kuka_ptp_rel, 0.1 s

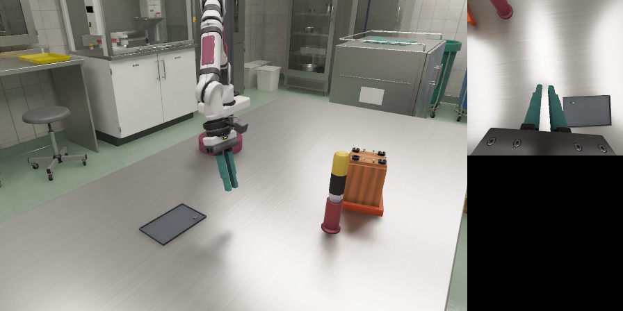R joints 55 35 106 17 35 106, 298 -334 91, 29 -4 -96, -19 -98 -2, 12. Camera 745 -935 530, -53 73 -43, 81 59 0

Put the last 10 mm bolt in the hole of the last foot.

PTP_REL {A1 1.08, A2 3.24, A3 -5.15, A4 -7.00, A5 4.82, A6 7.15}
GRIP(12.1)
